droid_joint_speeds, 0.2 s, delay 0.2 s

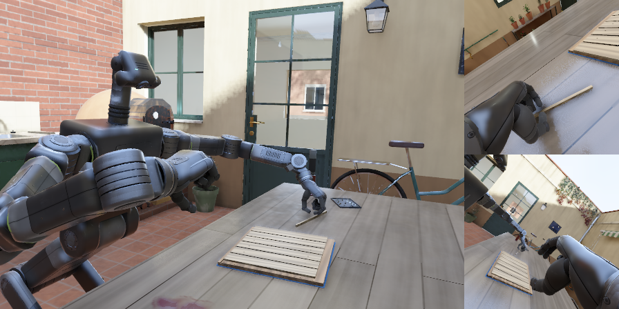R joints 74 53 -35 72 143 -88 -64, 517 -254 1030, 0 71 -71, 0 71 71, 51, tips 15 14 124, 24 80 125, 6 79 125, -10 40 66, -22 39 59. L joints 84 72 -85 61 123 -52 -35, 554 525 777, -4 -22 -97, -97 23 -1, 4, tips 17 -33 107, 18 -61 107, 6 -43 74, -10 -40 66, -21 -39 60. Torso joints 181. Base. Camera 869 -807 1198, -45 88 -14, 89 46 3

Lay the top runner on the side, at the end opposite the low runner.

[0.00, 0.00, 0.00, 0.00, 0.00, 0.00, 0.00, 0.47, 0.000, 0.000, 0.000, 0.000, 0.000, 0.000, 0.000, 0.000, 0.000, 0.000, 0.000, 0.000, 0.000, 0.000, 0.000, 0.00, 0.00, 0.00, 0.00, 0.00, 0.00, 0.00, 0.95, 0.000, 0.000, 0.000, 0.000, 0.000, 0.000, 0.000, 0.000, 0.000, 0.000, 0.000, 0.000, 0.000, 0.000, 0.000, 0.000, 0.000, 0.000, 0.00]
